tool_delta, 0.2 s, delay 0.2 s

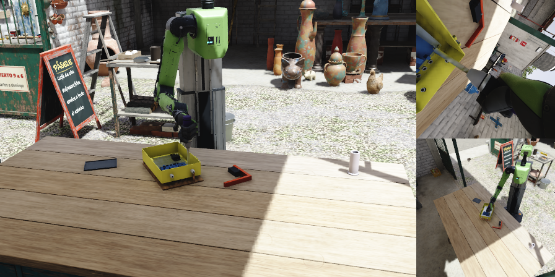R -129 628 1613, -38 13 -92, 92 13 -36, 0, tips 36 64 102, 20 35 73, 5 35 72, -9 30 67. Base. Camera 1590, -1 37 93, 100 3 0

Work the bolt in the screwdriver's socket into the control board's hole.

R500500498500501500500t497510494i501509478m501509480r498513485
